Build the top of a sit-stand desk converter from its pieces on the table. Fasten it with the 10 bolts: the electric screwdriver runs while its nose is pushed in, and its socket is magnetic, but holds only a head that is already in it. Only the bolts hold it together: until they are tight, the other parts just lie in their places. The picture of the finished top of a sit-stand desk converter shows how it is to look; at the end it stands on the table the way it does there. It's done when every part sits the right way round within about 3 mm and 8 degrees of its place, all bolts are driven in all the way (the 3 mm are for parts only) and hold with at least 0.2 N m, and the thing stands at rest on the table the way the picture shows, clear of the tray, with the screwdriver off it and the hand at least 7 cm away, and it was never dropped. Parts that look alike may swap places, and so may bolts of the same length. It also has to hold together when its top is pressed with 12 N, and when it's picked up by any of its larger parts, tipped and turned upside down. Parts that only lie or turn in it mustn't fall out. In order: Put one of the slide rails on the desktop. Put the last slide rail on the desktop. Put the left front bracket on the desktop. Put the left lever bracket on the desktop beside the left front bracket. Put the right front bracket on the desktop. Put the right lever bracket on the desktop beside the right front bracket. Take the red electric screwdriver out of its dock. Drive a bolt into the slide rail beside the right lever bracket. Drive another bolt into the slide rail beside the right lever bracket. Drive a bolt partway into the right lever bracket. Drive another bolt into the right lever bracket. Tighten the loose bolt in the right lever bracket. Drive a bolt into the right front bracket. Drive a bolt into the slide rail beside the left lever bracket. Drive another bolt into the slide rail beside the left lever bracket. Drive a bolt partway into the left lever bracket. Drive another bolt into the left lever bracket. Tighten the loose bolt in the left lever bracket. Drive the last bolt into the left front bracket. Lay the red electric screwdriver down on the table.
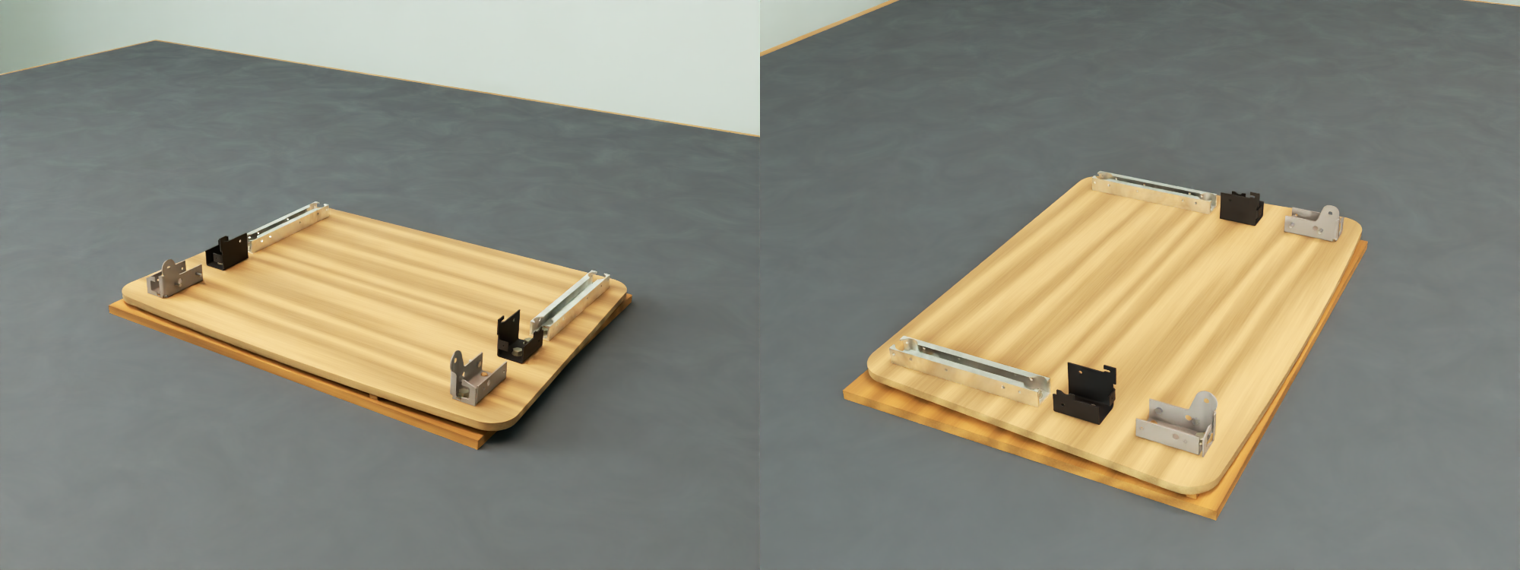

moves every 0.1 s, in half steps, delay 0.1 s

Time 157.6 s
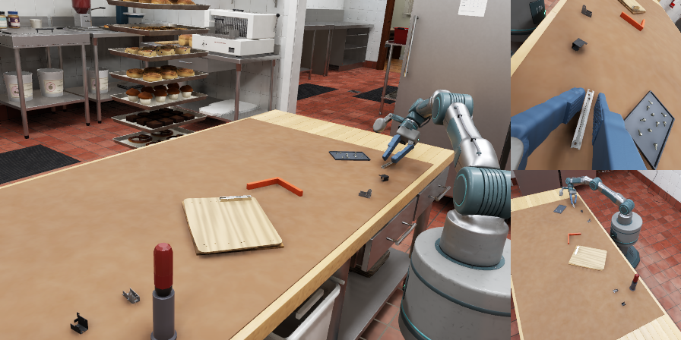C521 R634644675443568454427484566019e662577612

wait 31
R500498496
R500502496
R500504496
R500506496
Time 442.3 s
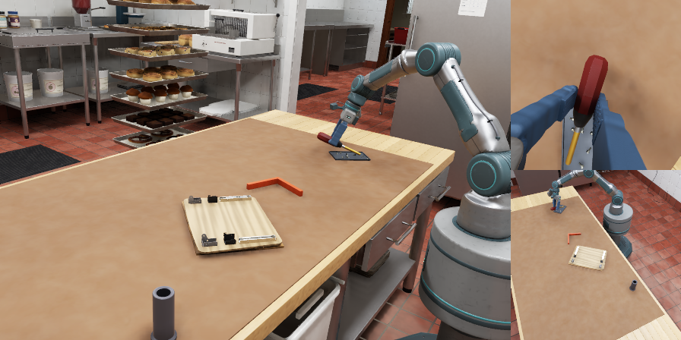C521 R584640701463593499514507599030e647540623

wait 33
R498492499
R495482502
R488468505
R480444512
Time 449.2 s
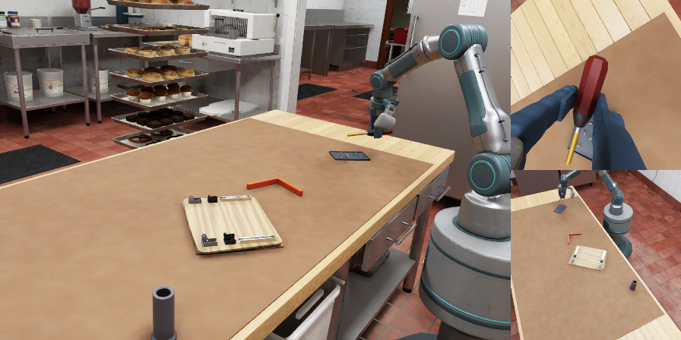C521 R630628707515595529528524407030e655526609

R474468563500440470500
R467468559499440470500
R460468556499440470500
R451470551497440469500
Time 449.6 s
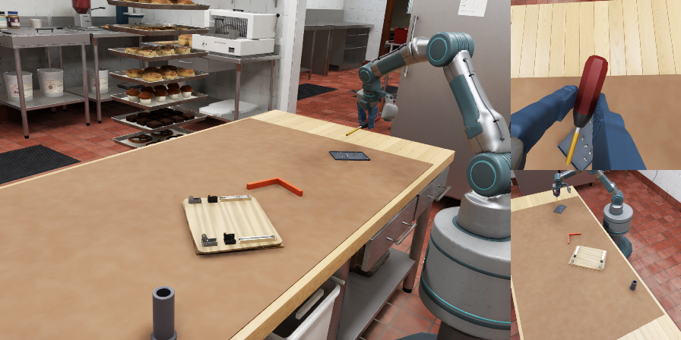C521 R625623719521592534566512426030e651531615

R442474546498442467500
R436480540496442466500
R431484533496442466500
R429490525493444467500
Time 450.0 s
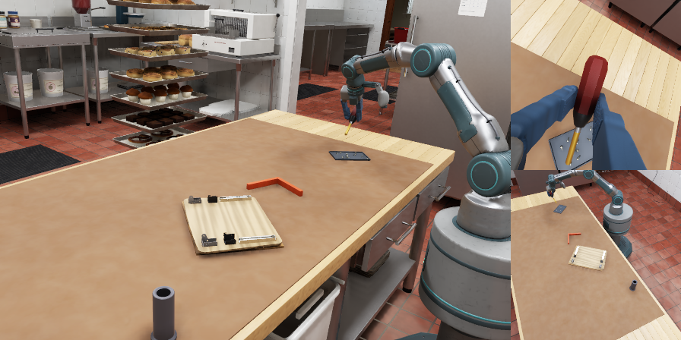C521 R612619729527588539591490461030e642541621

R429498520495448468500
R436518520496460475500
R445538520498472483500
R457556520499486490500
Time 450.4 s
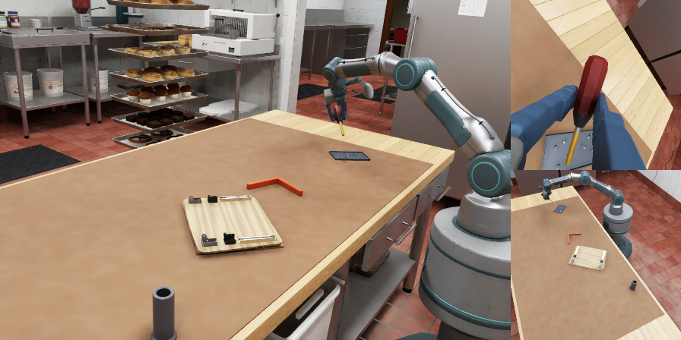C521 R598621734531584544595468494030e632553626

R468560516
R480550507
R490532497
R497518489
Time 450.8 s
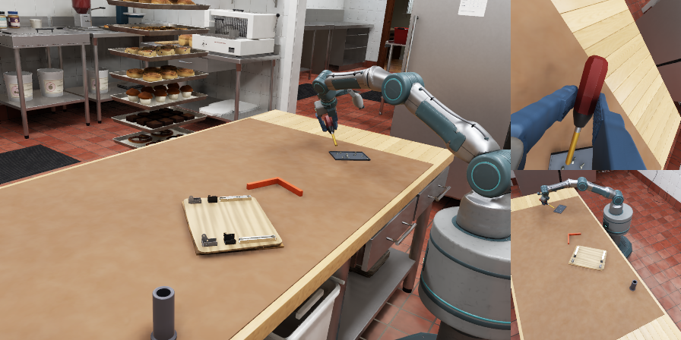C521 R592634738532583545594465498030e626566630

R501514487
R502508488
R502504492
hold
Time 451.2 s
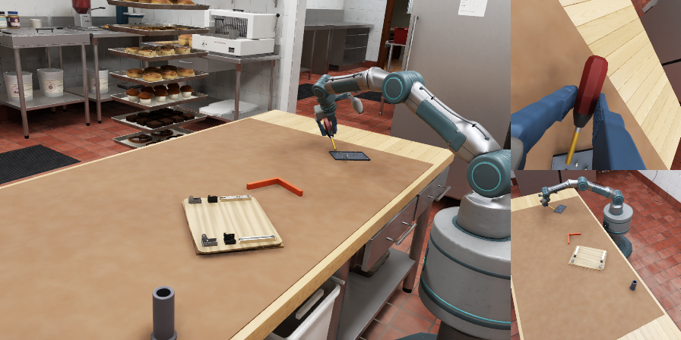C521 R592637736532583546594465498030e626565630

hold
hold
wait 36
R499496493502498501500
R499498486501496503500
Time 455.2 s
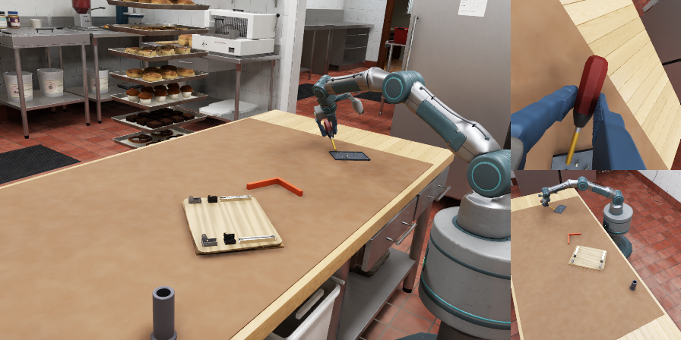C521 R592638736532583545594465498030e626565630

R498500478
R501500482
R501500487
hold
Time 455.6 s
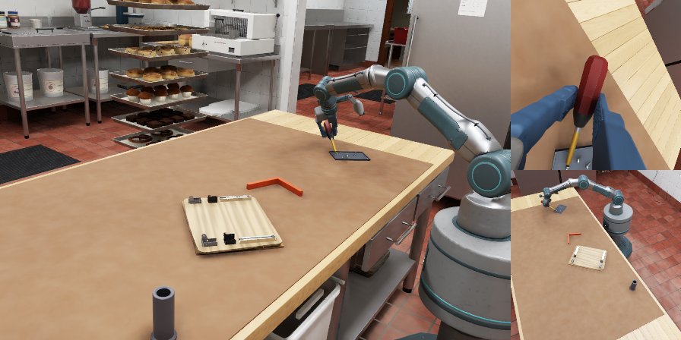C521 R592638733530583546594466499030e627561628

hold
hold
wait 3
R503496495
R506498490
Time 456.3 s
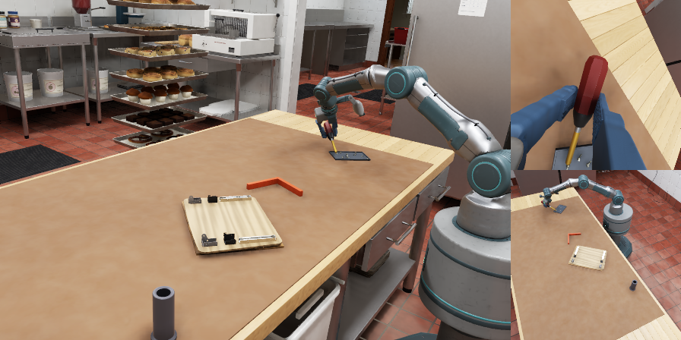C521 R592639733530583546594466499030e627560627

R506498485500498500500
R502498488
R497498489498500499500
R496498491
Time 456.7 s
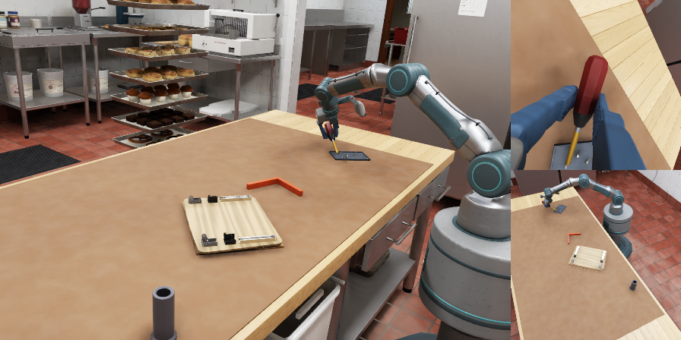C521 R592639731530584546594466500030e627558626

R498498492
R502496492500500500500
R505498491
R505496487
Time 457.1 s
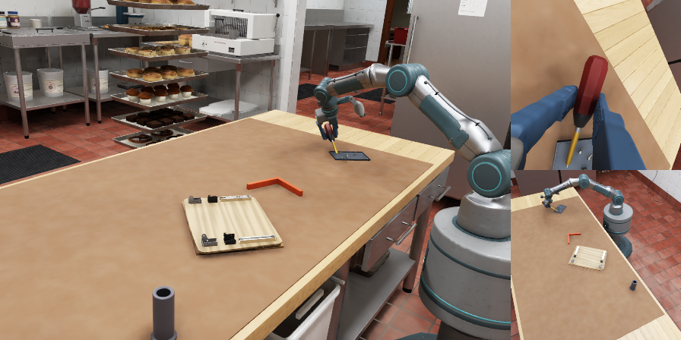C521 R592640729530584545594466501030e627558626

R504498481499500502500
R504496477
R506496476
R505496475
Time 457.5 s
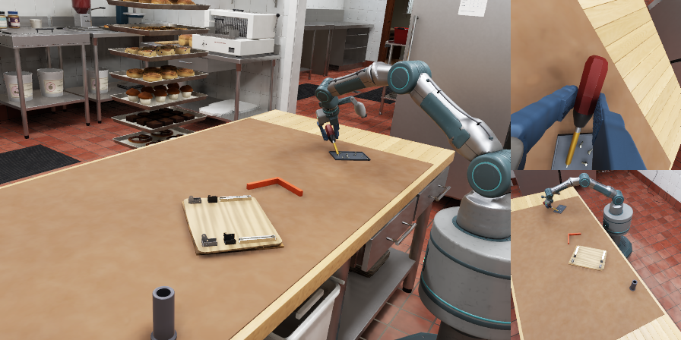C521 R593640726530585544594466501030e628555624

R505496475498500499500
R505498475
R505496475
R503496479
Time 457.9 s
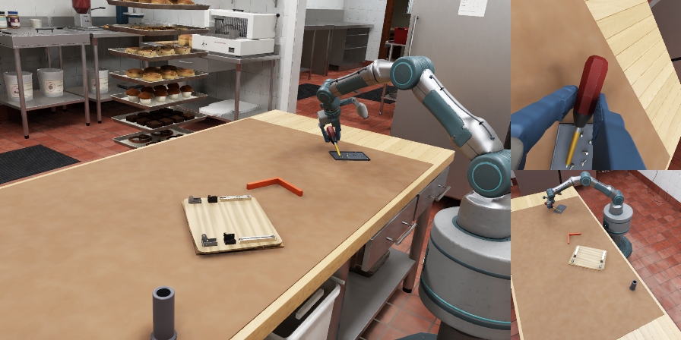C521 R594640722530585543594466501030e628551622

R504496481
R502498485498500499500
R500498491
R500500496497500501500
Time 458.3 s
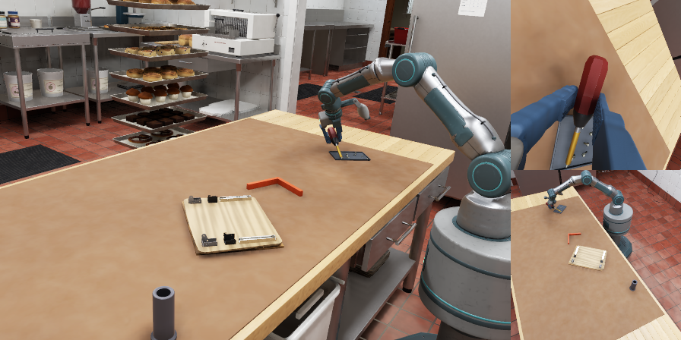C521 R594640718530585543594466501030e629549620

R499500497496500500500
hold
hold
hold
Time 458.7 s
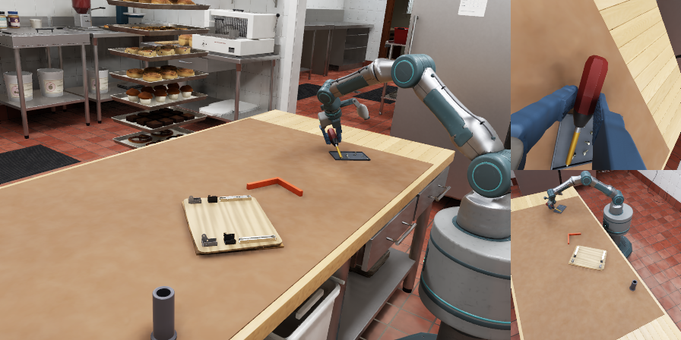C521 R594641718531586540594465502030e628550621

R501496498
hold
hold
R500496496502502497500
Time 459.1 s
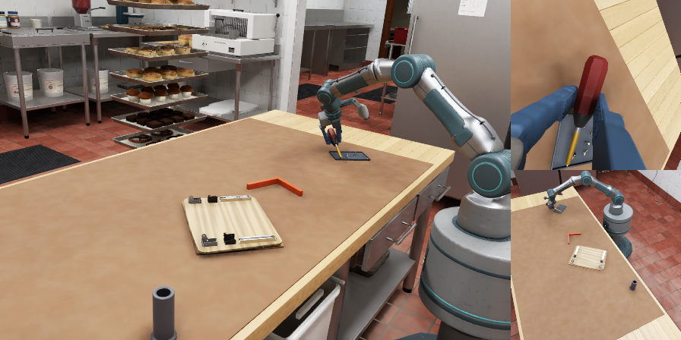C521 R594641718531586540594465502030e628550621

R500494496504504489500
R500498496501500498500
R497502496496494519500
R502500497496494523500
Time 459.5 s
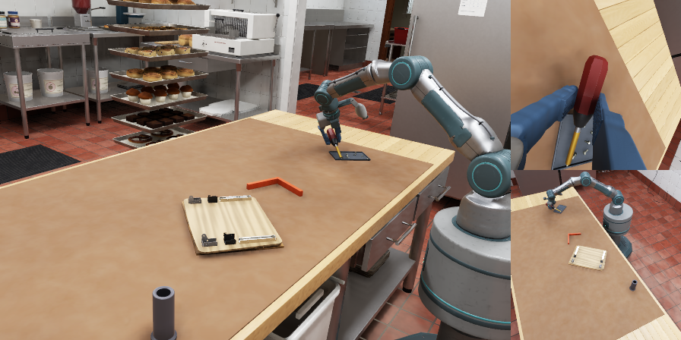C521 R594641718532586540593464502030e627551621

hold
R500494500
R500488504500500500500
R499484513502498505500
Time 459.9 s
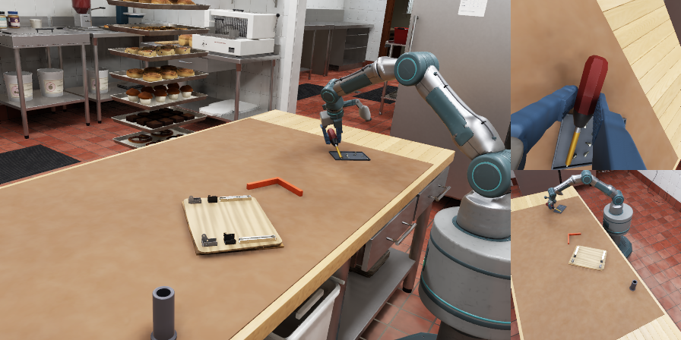C521 R594641718525588540596471505030e631548620

R498482520501496510500
R495482525499496511500
R494484527498496512500
R496488519
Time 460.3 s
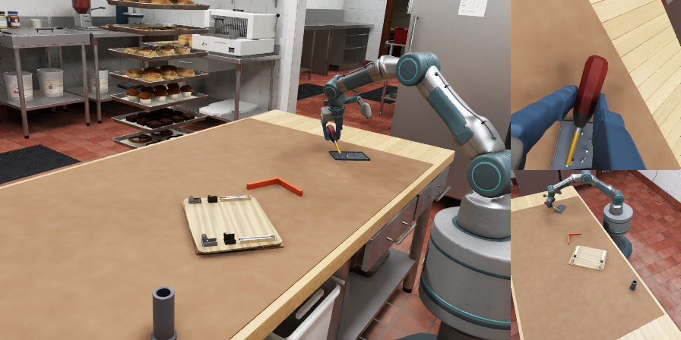C521 R593639723518590540597477507030e632548622

R499490506502498505500
hold
hold
hold
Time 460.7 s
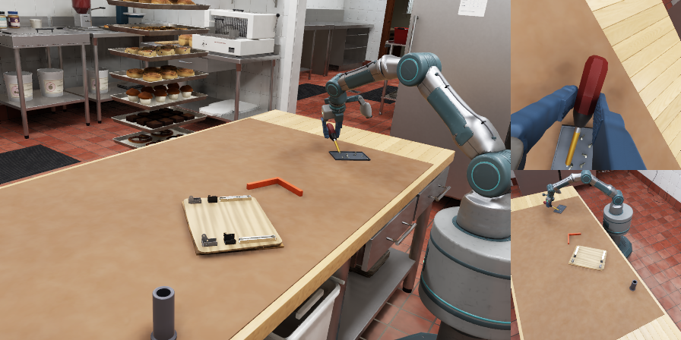C521 R593638725514591540598481508030e634549623

hold
hold
hold
hold
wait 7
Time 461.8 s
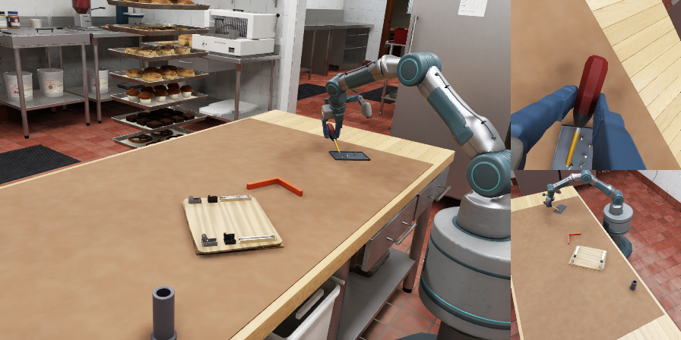C521 R593638725514591540598481508030e634549623

hold
hold
hold
hold
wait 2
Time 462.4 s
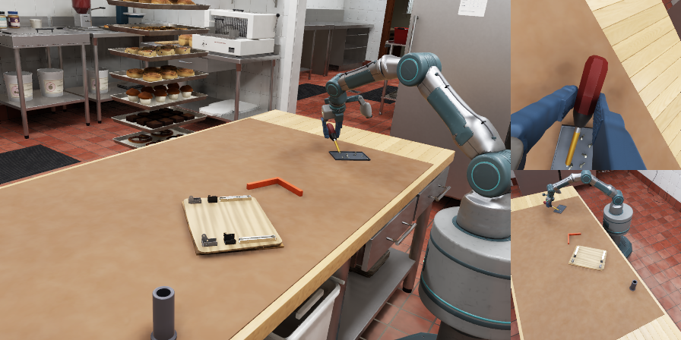C521 R593638725514591540598481508030e634549623

hold
hold
hold
hold
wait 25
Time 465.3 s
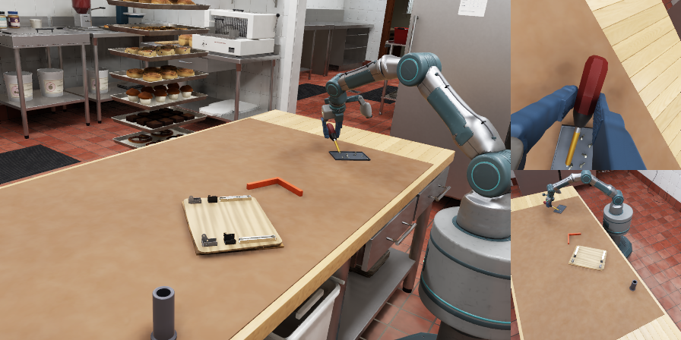C521 R593638725514591540598481508030e634549623

hold
hold
hold
hold
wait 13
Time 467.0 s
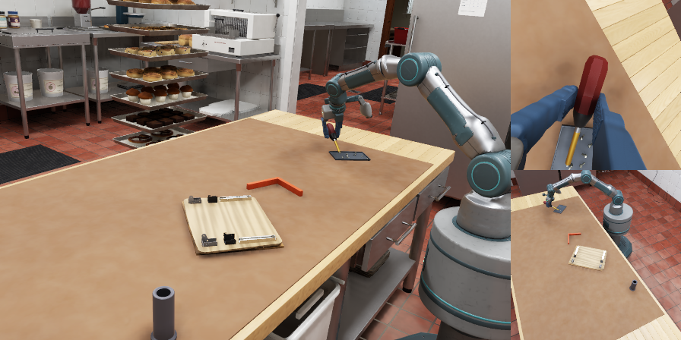C521 R593638725514591540598481508030e634549623

hold
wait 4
R498488495
R496476491
R486464476501500498500
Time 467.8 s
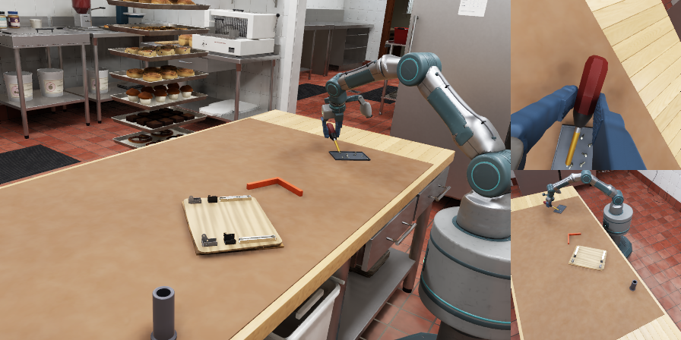C521 R592637725514591540598481508030e634548623

R471458457504500493500
R456462439506502490500
R449472428510502487500
R444480423513500484500
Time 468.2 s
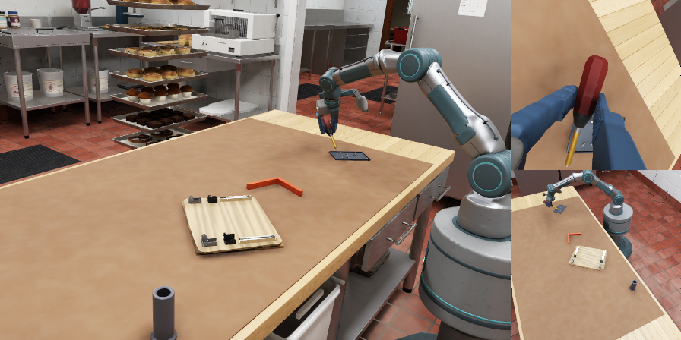C521 R585630715520588543597475507030e631544617

R439478416516498484500
R437476408517498486500
R436474405520498488500
R434472404524496490500
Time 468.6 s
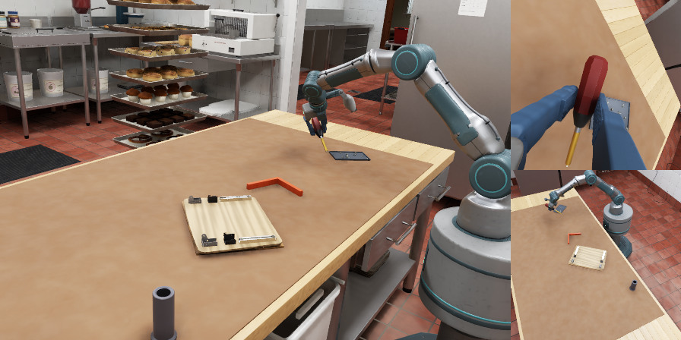C521 R572626698528579554593464504030e623541606

R433474403524494490500
R432472400524492493500
R433470399527490497500
R436472400525488500500
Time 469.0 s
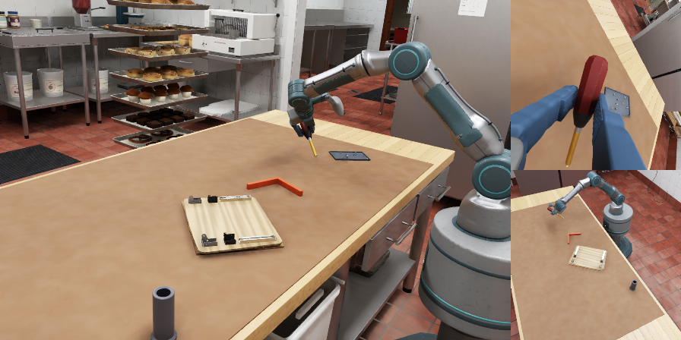C521 R557621677530566569591458501030e615539592

R439476404524488502500
R439476404526486503500
R437472399527484506500
R439474393527480508500
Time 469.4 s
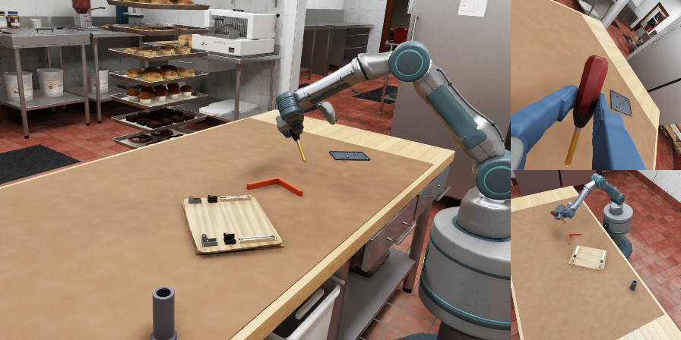C521 R543615657521551583591459502030e610537578

R440478389526478510500
R442482390525476512500
R446478392523476515500
R453478396523474517500
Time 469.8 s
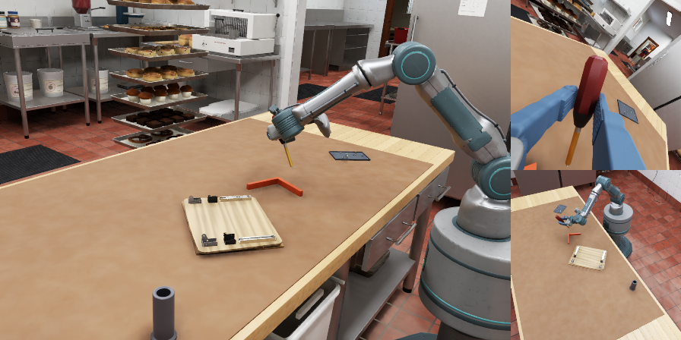C521 R529611633503534594593466510030e607537564

R457480400520472518500
R460484404517470519500
R459484401516468520500
R460486400515466522500
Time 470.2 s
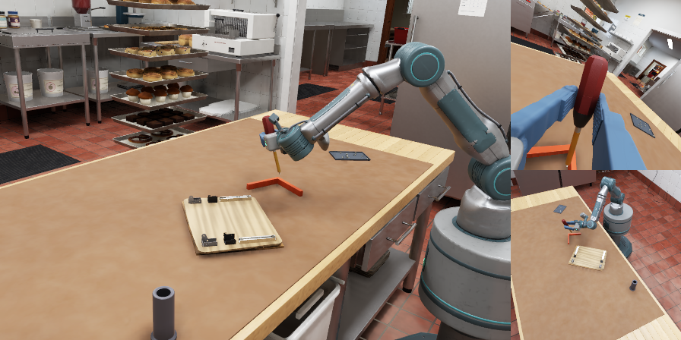C521 R519608612479519596594476526030e608536553

R460488400512464523500
R460490404510460524500
R459492409507458524500
R462494417503460523500
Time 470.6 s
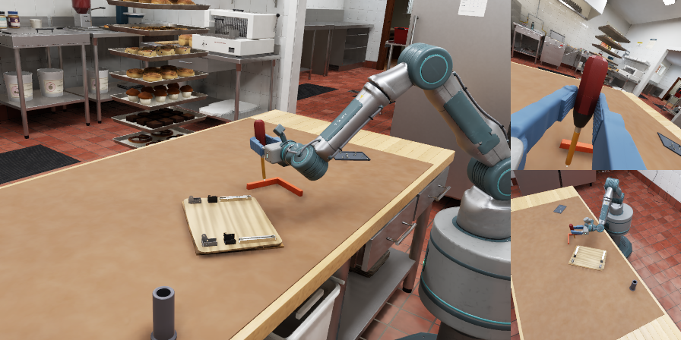C521 R509606590450504587586489550030e608536544

R464498425502462522500
R474504444500468516500
R485510469500480509500
R494512490500490504500
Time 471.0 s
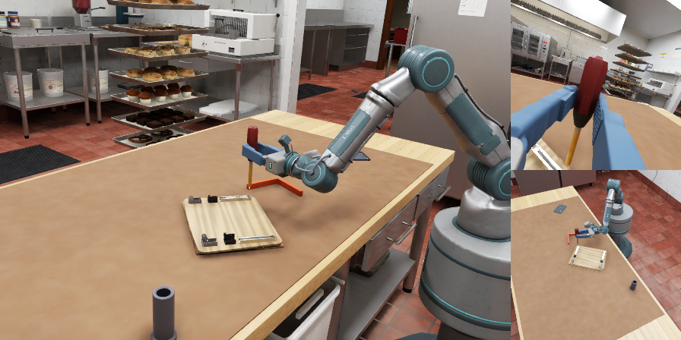C521 R502607575430495571571499570030e608537540

R500516500
R503516502
R504510500
R504504500
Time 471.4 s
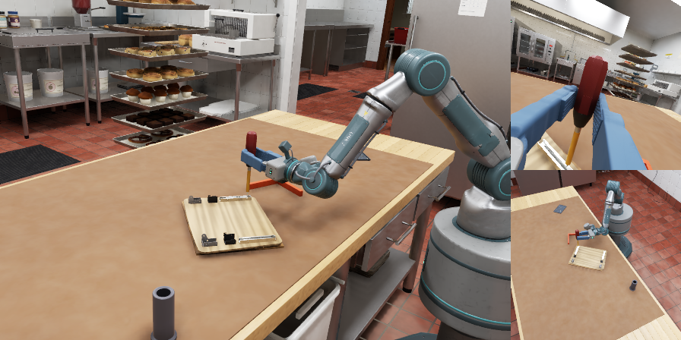C521 R502611575428494569570500572030e606539540

hold
hold
hold
hold
hold
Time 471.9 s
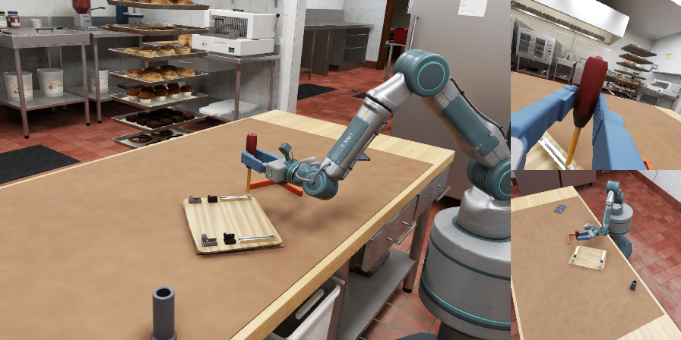C521 R502612575428494570570500572030e605540540

hold
hold
hold
hold
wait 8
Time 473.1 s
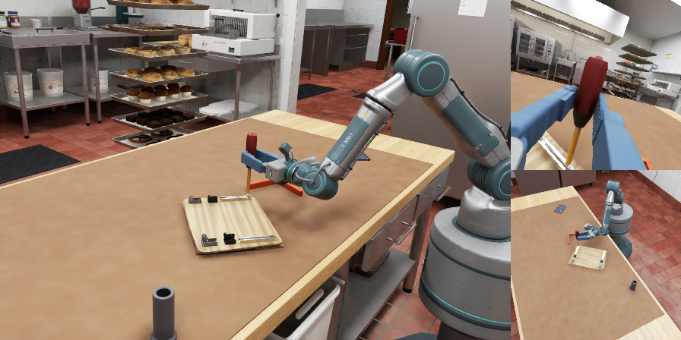C521 R502612575428494570570500572030e606540540

hold
hold
hold
hold
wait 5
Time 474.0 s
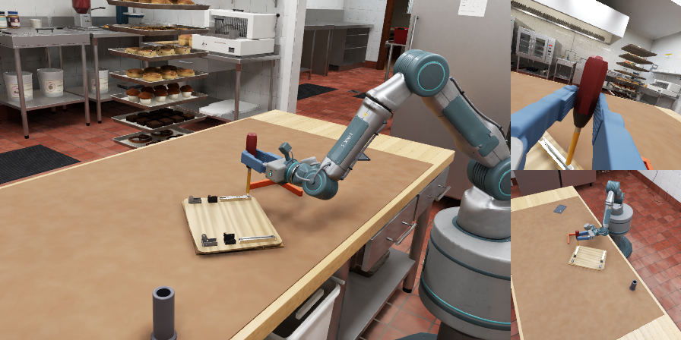C521 R502612575428494570570500572030e606540540

hold
hold
hold
hold
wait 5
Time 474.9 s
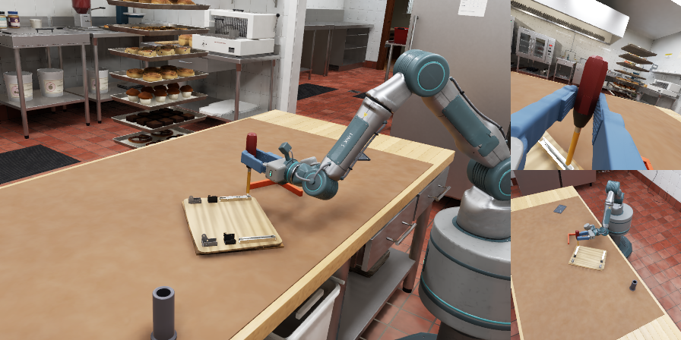C521 R502612575428494570570500572030e606540540

hold
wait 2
R503496502
R508496502
R508496502
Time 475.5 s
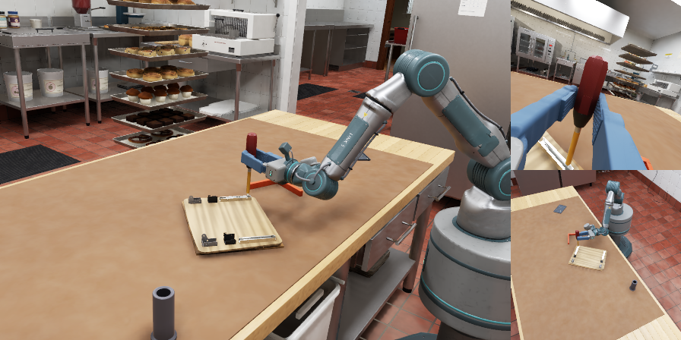C521 R502612575428494570570500572030e606540540

R506496501
R504498500
R504506500
R503510499
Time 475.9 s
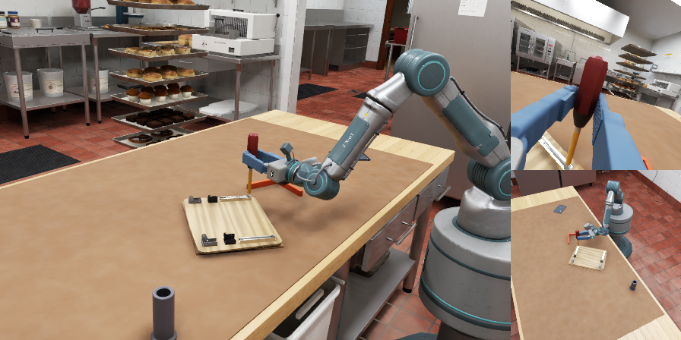C521 R503612575428494570570500572030e606539540

R502510501
R502504501
R502502501
R503502499
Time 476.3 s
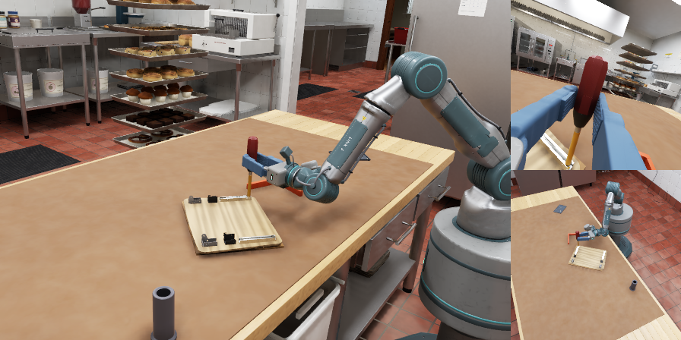C521 R503614575428494570570500572030e604541540

R504502500
R504504500
hold
hold
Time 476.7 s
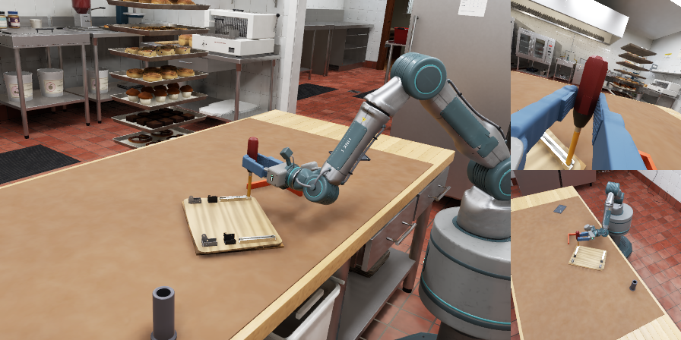C521 R503615575428494570570500572030e604542540

hold
hold
hold
R504502500
R503502502
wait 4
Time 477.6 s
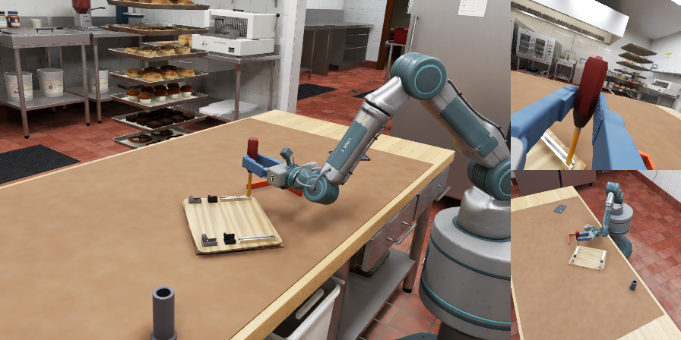C521 R503615575428494569570501572030e604542540

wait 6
R504504500
hold
R502506501
hold
hold
